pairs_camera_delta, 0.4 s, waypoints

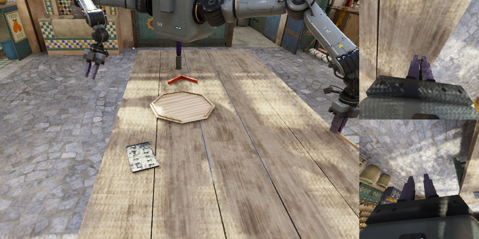R -457 -223 1197, -30 95 13, 95 31 -4, 26. L 624 38 941, -1 85 53, 97 -11 20, 9. Base. Camera 595, 1 -84 -54

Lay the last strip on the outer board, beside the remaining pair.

R: position x=-1 y=-1 z=+0 rotation rx=+0.0 ry=+0.0 rz=+0.1 | L: position x=-1 y=+0 z=+1 rotation rx=+0.1 ry=+0.1 rz=+0.0 grip=-9 | base forward=-2 left=+1 turn_left=+4.6
